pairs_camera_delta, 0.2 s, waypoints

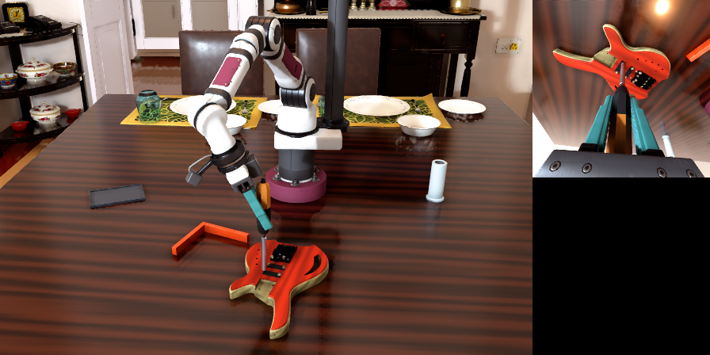R -2 83 1124, 43 79 43, -12 -42 90, 27. Camera 1467, -1 -91 -42

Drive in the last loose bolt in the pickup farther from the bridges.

position x=+0 y=+5 z=+3 rotation rx=-0.1 ry=+0.0 rz=-0.1 grip=-10
